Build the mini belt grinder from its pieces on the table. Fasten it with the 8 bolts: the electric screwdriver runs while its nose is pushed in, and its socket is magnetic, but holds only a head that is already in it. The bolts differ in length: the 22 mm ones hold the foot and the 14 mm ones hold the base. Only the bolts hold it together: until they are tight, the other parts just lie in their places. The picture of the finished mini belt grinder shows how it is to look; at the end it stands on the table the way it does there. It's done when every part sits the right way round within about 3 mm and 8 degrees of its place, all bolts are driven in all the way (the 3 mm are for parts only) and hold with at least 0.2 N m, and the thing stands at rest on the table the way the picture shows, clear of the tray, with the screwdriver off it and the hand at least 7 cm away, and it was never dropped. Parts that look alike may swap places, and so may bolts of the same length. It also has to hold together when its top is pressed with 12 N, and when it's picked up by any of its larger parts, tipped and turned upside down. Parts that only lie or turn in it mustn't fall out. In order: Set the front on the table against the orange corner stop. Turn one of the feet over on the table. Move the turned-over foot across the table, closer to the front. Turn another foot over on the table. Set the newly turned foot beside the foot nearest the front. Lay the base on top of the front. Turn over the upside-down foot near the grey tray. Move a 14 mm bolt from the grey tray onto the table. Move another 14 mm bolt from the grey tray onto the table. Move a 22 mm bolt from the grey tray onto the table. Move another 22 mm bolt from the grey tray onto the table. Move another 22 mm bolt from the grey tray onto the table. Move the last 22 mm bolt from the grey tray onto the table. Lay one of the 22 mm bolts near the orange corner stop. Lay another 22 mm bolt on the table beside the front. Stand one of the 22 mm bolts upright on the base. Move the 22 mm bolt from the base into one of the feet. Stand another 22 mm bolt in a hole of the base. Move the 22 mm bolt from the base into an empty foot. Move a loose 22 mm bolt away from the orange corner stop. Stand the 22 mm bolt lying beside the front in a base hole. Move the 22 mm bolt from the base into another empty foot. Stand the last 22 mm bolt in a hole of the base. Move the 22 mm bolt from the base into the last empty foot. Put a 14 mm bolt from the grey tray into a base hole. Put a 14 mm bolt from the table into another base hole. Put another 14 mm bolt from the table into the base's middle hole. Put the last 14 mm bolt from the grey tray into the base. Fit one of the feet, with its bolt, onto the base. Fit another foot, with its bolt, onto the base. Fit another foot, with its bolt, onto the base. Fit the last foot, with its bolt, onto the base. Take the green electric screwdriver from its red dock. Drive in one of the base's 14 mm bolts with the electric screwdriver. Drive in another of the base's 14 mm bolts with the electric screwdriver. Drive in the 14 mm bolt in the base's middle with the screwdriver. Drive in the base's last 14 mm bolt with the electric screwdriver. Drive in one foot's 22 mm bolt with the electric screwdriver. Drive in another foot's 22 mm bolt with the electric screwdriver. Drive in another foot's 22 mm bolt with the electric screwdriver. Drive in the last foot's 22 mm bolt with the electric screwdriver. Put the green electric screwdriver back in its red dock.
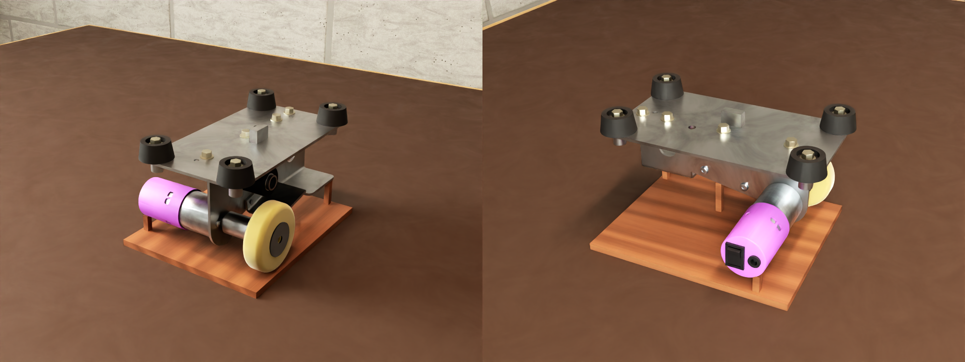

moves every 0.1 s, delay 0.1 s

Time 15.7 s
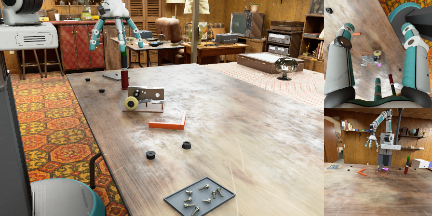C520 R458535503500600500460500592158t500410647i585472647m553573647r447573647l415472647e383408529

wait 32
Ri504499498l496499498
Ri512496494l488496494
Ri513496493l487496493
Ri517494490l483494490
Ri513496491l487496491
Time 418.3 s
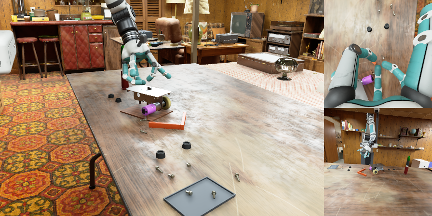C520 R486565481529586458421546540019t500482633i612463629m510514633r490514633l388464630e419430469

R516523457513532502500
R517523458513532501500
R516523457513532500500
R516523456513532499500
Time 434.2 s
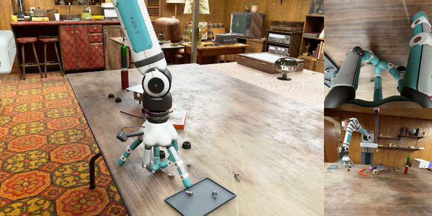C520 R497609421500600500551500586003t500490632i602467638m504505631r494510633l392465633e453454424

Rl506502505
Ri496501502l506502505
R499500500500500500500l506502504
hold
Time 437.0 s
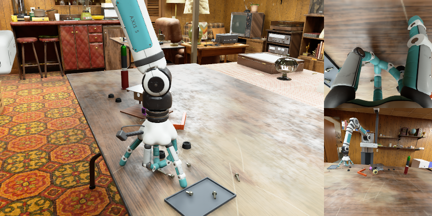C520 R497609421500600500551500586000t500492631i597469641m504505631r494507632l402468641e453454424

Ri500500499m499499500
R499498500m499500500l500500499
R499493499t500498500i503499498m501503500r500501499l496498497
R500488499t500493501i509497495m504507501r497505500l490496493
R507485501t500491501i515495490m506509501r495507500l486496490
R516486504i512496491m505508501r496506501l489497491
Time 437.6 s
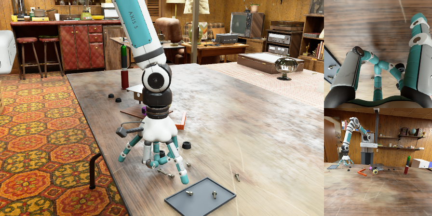C520 R497606421500600500551500586007t500488632i604466637m506508631r493509632l396466636e452452424

R521487505
R522489505l497499497
R518490504t500499500
R513492503
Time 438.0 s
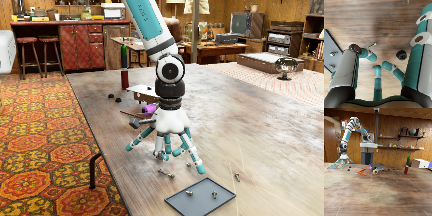C520 R506601423500600500551500586019t500483633i612463630m511514632r490514633l388464629e452451425

R506496501
hold
hold
R499499500
hold
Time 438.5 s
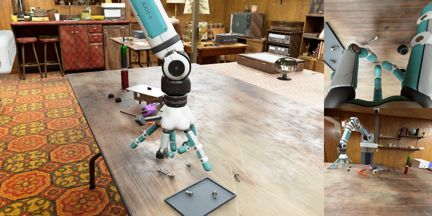C520 R509599424500600500551500586020t500482633i613463629m511515632r490514633l387464629e452452426

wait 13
R495501498500499500500
R490505497500498500500
R485508495500497500500
R482511493500496500500
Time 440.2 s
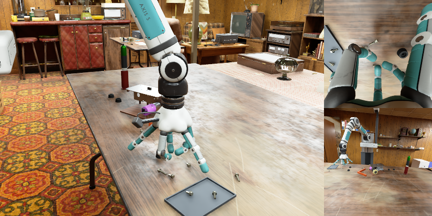C520 R506601423500600500549500587020t500482633i613463629m511515632r490514633l387464629e452452425

R481512493500495500500
R482512494500495500500
R487512495
R493512496500499500500
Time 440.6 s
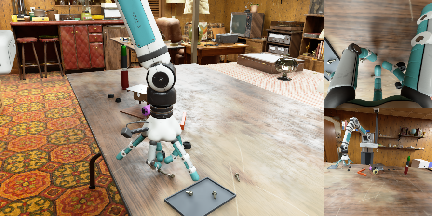C520 R499606420500600500543500590020t500482633i613463629m511515632r490514633l387464629e453453424

R497509498
R499506500
R499504501
hold
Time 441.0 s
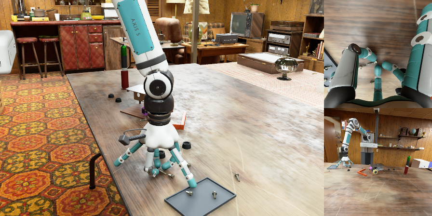C520 R498610420500600500543500590020t500482633i613463629m511515632r490514633l387464629e454456423

R500499500l501500501
Rr500501500l500500501
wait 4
R499500500
Rt500502500m499498500r501498500
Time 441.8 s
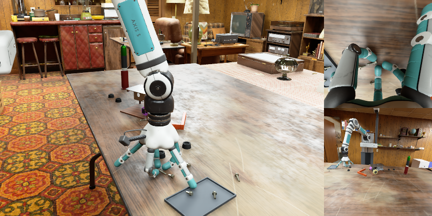C520 R498611420500600500543500590020t500482632i613463629m511515632r490515632l387463629e454456423

Rt500505500m497496500r503496500
hold
Rt500505500m497496500r503496500
R499500499t500505500m497496500r503496500
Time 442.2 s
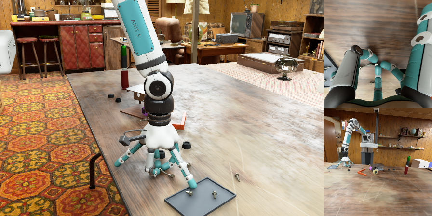C520 R498611420500600500543500590012t500486632i613463629m508511632r492511632l387463629e454456423

Rt500499500m497496500r499500500
Rt500499500m497496500r499500500
Rm496496500
Rm496495502
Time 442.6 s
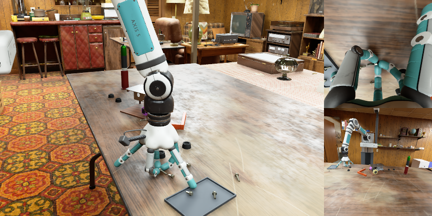C520 R498611420500600500543500590008t500487633i613463629m506508633r492511633l387463629e454456423

Rt500501499m500500499r501499499
Rt500503498i497501502m500500498r502498498l503501503
Ri496501504m500501498l505502505
R499499500i494502505l506502505
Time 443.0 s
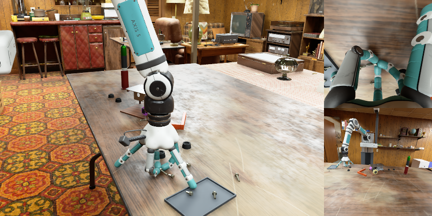C520 R498611420500600500543500590005t500488632i611464631m505505632r492511632l387463629e454456423

Ri494502505r502498499l506502505
Ri494502505
Ri494502504l506502505
hold
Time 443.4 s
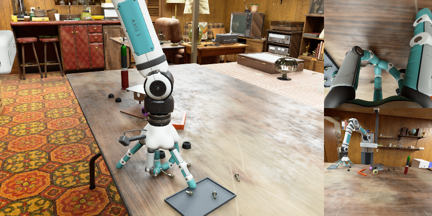C520 R498611419500600500543500590004t500489631i607465634m505505631r492510632l389464631e454456423

hold
R499498500t500502499i494502504m498500499r502497498
R499496501
R499496501
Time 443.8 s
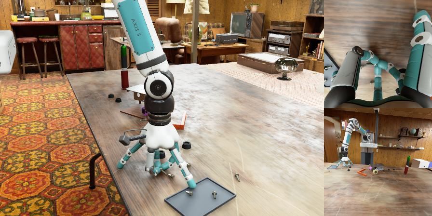C520 R498610419499600500543500590004t500489631i603466636m505505631r492510632l390464631e454456423

Ri495501503l506502505
Ri496501503l506502505
Ri496501503l506502505
hold
Ri496501502l506502505
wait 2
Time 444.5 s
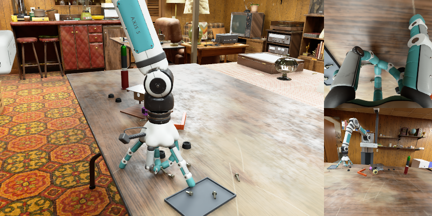C520 R498609420500600500543500590004t500490631i599468640m504504631r492510632l392465634e454455423

Ri497501502l505502504
hold
hold
hold
hold
Rl505502504
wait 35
R499497500
R499493500501499500500
R498490503500497500500l505501504
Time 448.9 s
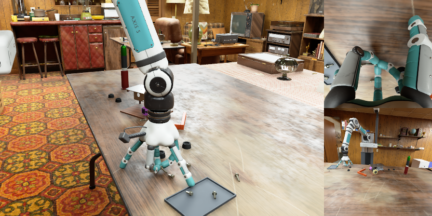C520 R498608420500600500543500591004t500490631i597468641m504504631r492510632l394466636e453454423

R498488507499494501500l504501503
R497489514498488503500l502500501
R494492519497482504500l499500500
R493493522496478504500l500500499
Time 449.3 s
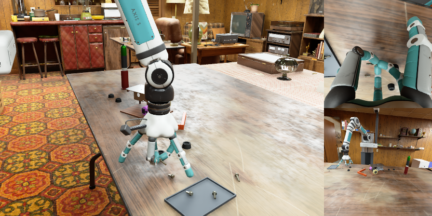C520 R497604424497600497530503595004t500490631i596469642m504504631r492510632l399467639e452451426

R491492523496477504500l501500500
R491492524495477505500l500500499
R492492524495477505500
R492492524495477504500
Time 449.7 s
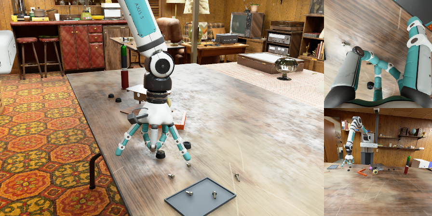C520 R493601434493599489496511599004t500490631i596469642m504504631r492510632l402468641e450449435

R491493524495477504500
R491494524494477504500
R491495523494477504500
R491494522494478504500
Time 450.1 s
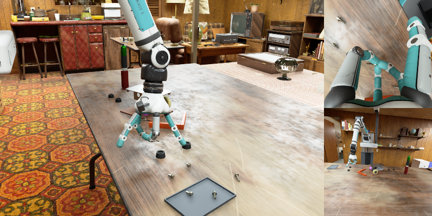C520 R490599444493597478461518591004t500490631i596469642m504504631r492510632l402468641e448448445

R491493522494478504500
R491492523493477504500
R492492523493477503500
R492493523493477503500
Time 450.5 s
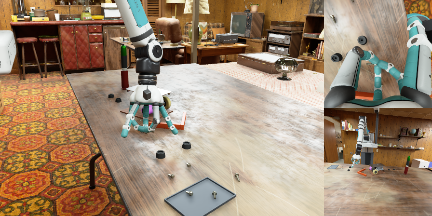C520 R486596453497594466432523570004t500490631i596469642m504504631r492510632l402468641e444447455

R492493523493478503500
R492493523492478503500
R492492522492478502500
R492492522492477502500
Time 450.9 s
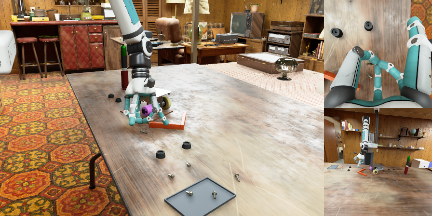C520 R483593463506590456412526541004t500490631i596469642m504504631r492510632l402468641e439446465

R492492522492478502500
R491493523491478502500
R490493523491478502500
R490493523491478501500
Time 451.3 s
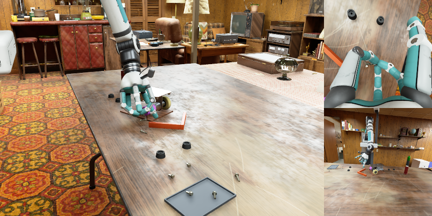C520 R480589473520584449404526506004t500490631i596469642m504504631r492510632l402468641e433446474

R491493523491478501500
R491494522490478501500
R491494522490478500500
R491493522490478499500
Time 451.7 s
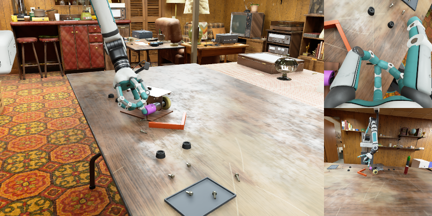C520 R477587483536577447407523471004t500490631i596469642m504504631r492510632l402468641e425446483

R491493522490478499500
R491493523490479499500
R491493523489479499500
R491493524489479498500
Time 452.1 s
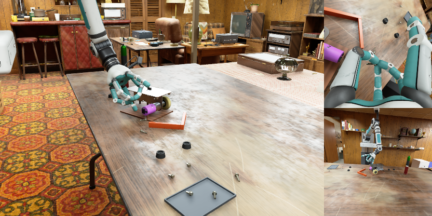C520 R473584494554568450422518440004t500490631i596469642m504504631r492510632l402468641e418447490

R491492524489479498500
R491492524489478497500
R490493524489478497500
R489493525489479496500
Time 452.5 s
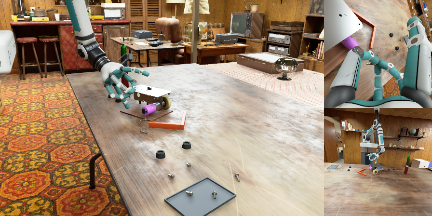C520 R470580505571558460446507416004t500490631i596469642m504504631r492510632l402468641e410449496

R490493526489479496500
R489493527489479495500
R489491527490479495500
R489491526490480494500
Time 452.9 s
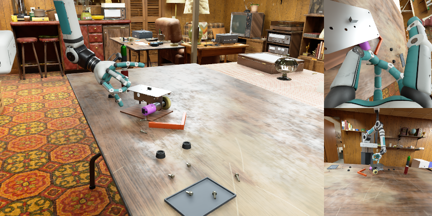C520 R466577517585547475475495403004t500490631i596469642m504504631r492510632l402468641e402451501

R490492526490480493500
R490492527490479493500
R489490528490479492500
R489489529491480491500
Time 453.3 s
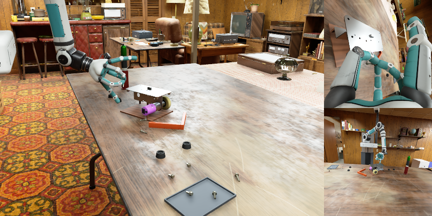C520 R462574530593536496504481402003t500490631i596469642m504504631r492510632l402468641e396453504

R491490529492481491500
R498494526493484493500
R506498521495488494500
R515504513497493496500
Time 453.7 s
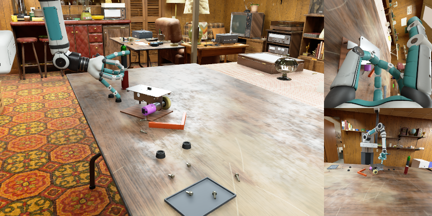C520 R459570543595526517525468409003t500490631i596469642m504504631r492510632l402468641e393455506

R520509508
R520510504500499500500
R517508503
R512506501
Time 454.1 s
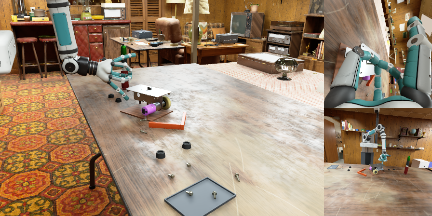C520 R467574547595524520528465410003t500490631i596469642m504504631r492510632l402468641e398461507

R508505501
R504502500
R501500499
hold
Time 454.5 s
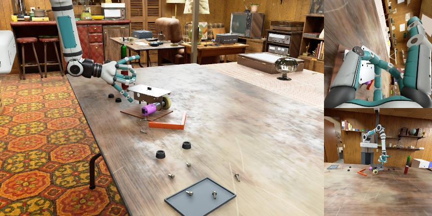C520 R470576548595524521528465411003t500490631i596469642m504504631r492510632l402468641e401463507

hold
Rr502498499
hold
Rm498500500
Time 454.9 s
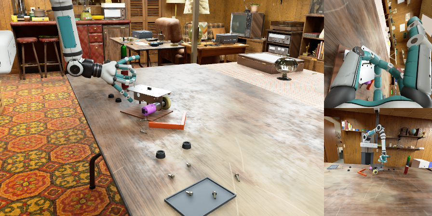C520 R470576548595524521528465411003t500490631i596469642m504504631r493509632l402468641e401463507

hold
hold
Rt500501500m498500499
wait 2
R500500496m498499499
R500499499
hold
R499498500t500501499
hold
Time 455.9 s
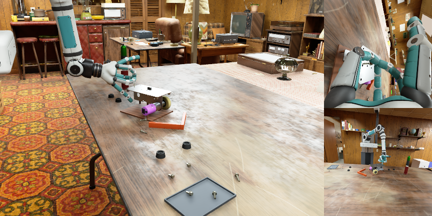C520 R471576548595524521528465410002t500491631i596469642m504504631r493509632l402468641e402463507

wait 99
R498498499m498500499
R494495498t500497500i505499497m501504500r500501499l493498495
R488491496t500492501i512496492m505509501r497505500l488496491
R479487495t500489501i513496491m508513501r495508500
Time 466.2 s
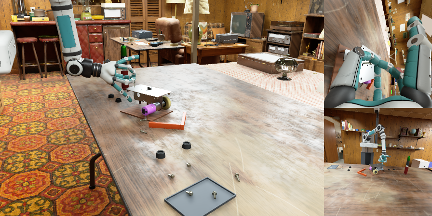C520 R469575548595524521528465410003t500490631i596469641m505504631r492509632l401468641e401463507

R473485495501502501500t500491502i512496490
R476487496505509503500t500495501
R483491498510518507500l496499497
R494497502516526511500
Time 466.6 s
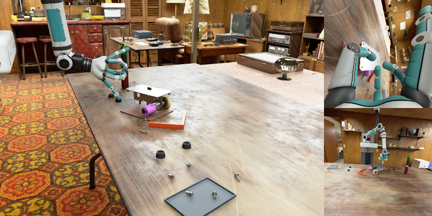C520 R460570546595525517524469408025t500479633i610464631m512516632r488516632l392465634e393457506

R503500504520532515500i501500499l496499496
R508502504522534517500
R509501504523534518500
R509500503523533518500
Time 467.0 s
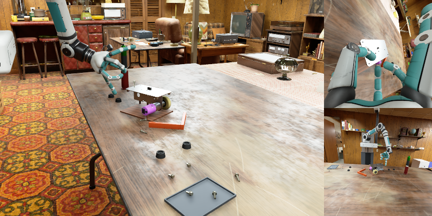C520 R460571546588544485486496401026t500479633i612464629m513517632r487517632l388464630e393454505

R508499503524532518500
R508500503524532518500
R508501502524532518500
R508502502524532518500
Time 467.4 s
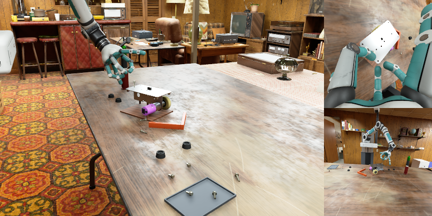C520 R462572548561573469439517422026t500479633i612464629m513517632r487517632l387463629e401451501

R507502501524532518500
R507502501523533517500
R507502500522532516500
R506502500520529514500
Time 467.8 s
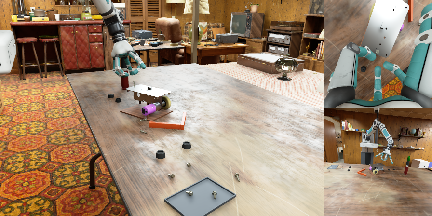C520 R465574549525594478407517467026t500479633i612464629m513517632r487517632l387463629e411449495

R505501499516525512500
R502501499512518509500
R501500499508512506500
R500500498504506503500
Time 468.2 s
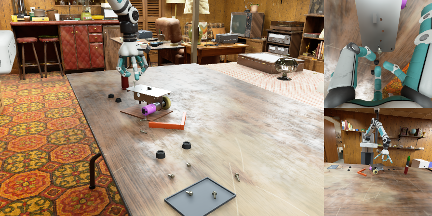C520 R467576551503600497400503506026t500479633i612464629m513517632r487517632l387463629e419447489

hold
hold
R499499499
hold
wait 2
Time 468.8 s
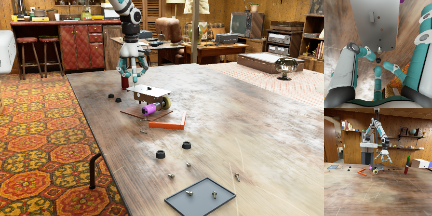C520 R467576551500600500401500511026t500479633i612464629m513517632r487517632l387463629e420447488

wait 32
R501502496
R503506493
R504511491
R504514491
R502514494
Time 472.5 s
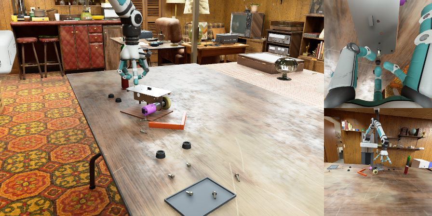C520 R468579549500600500401500511026t500479633i612464629m513517632r487517632l387463629e421448488

R501510497
R499507498
R499504498
R499502498
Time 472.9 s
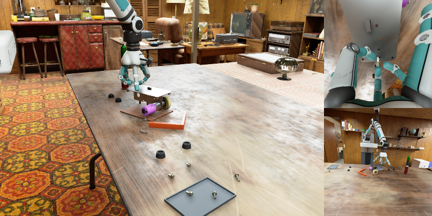C520 R469584547500600500401500511026t500479633i612464629m513517632r487517632l387463629e422451489

hold
R499499499
Rt500501500
Rt500505500m497497500r503497500
Rm497496500r503496500
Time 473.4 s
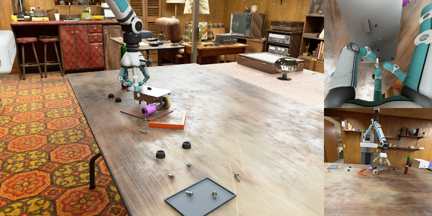C520 R468585547500600500401500511026t500479633i612464629m513517632r487517632l387463629e423451489

Rt500505500
Rt500505500m497496500r503496500
Rt500505500m497496500r503496500
Rt500505500m497496500r503496500
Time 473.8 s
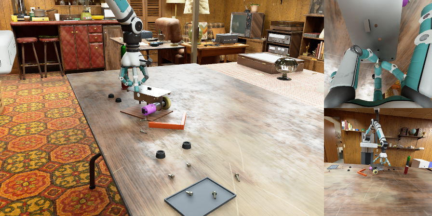C520 R468585547500600500401500511014t500486633i612464629m509513633r491513633l387463629e423451489

Rt500505500m497496500r503496500
Rt500505500m497496500r503496500
Rt500505500m497496500r503496500
Rt500503500m496495500r504495500
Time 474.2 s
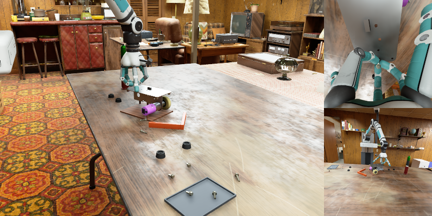C520 R468585547500600500401500511004t500492633i612464629m507508633r493509633l387463629e423451489

Rt500501498i500500501m498499498r502498498
Rt500503496i498500502m497498496r503497496l504501504
Ri495502505l506502505
Ri494502505r502498497l506502505
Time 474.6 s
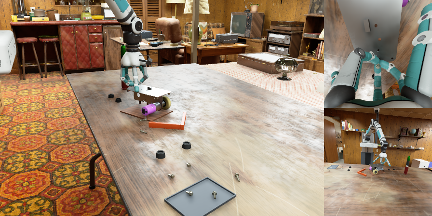C520 R468585547500600500401500511002t500492632i612464630m506507633r494507633l389464630e423451489

Ri494502505m498498498l506502505
Ri494502505l506502505
R500496499i494502505l506502505
R500495499i494502504l506502504
